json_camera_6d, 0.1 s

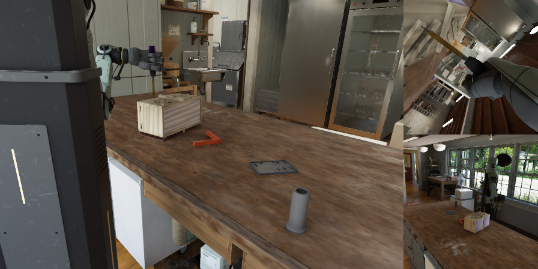R -166 -309 1175, 83 23 -51, 55 -22 81, 0, tips 44 76 123, 27 49 78, 7 48 78, -13 45 71. Base. Camera 425, 2 -95 -32
{"arm": {"position": [-0.166, -0.309, 1.175], "rotation": [-0.072, 0.949, 0.307, 0.549, -0.219, 0.807], "gripper": 0.000, "thumb": [0.044, 0.076, 0.123], "index": [0.027, 0.049, 0.078], "middle": [0.007, 0.048, 0.078], "ring": [-0.013, 0.045, 0.071]}, "base": [0.000, 0.000, 0.000]}

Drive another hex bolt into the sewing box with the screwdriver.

{"arm": {"position": [-0.166, -0.308, 1.175], "rotation": [-0.077, 0.947, 0.311, 0.549, -0.220, 0.806], "gripper": 0.000, "thumb": [0.043, 0.078, 0.122], "index": [0.027, 0.056, 0.070], "middle": [0.008, 0.055, 0.071], "ring": [-0.014, 0.052, 0.065]}, "base": [0.000, 0.000, 0.000]}
